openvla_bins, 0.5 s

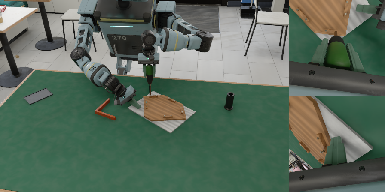R -35 58 1582, 67 61 41, -74 52 42, 0. L 28 -117 1561, 4 87 50, -100 -1 8, 36. Base. Camera 1752, -4 -81 -59

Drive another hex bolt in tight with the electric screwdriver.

128 128 128 128 128 128 0 128 128 128 128 128 128 52 128 128 128
